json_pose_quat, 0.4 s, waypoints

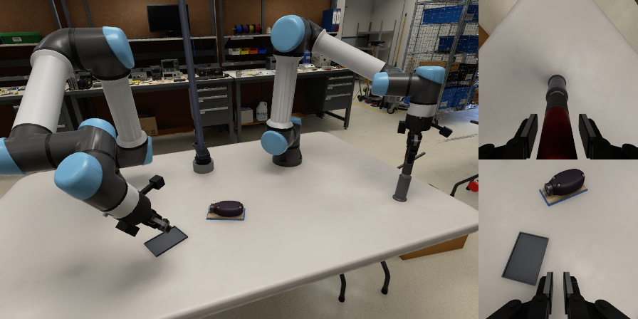R 555 -199 137, -38 41 -83, 74 67 0, 12. L 515 662 180, 1 0 -100, 70 -71 1, 48. Camera 1144 -149 581, -87 25 -43, 30 95 -4
{"right": {"position": [0.555, -0.199, 0.137], "rotation": [0.267, -0.390, -0.873, -0.116], "gripper": 0.012}, "left": {"position": [0.515, 0.662, 0.180], "rotation": [0.002, 0.926, 0.378, 0.007], "gripper": 0.048}}

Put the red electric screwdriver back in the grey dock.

{"right": {"rotation": [0.266, -0.390, -0.874, -0.116]}, "left": {"position": [0.516, 0.663, 0.194], "rotation": [0.003, 0.926, 0.378, 0.006]}}
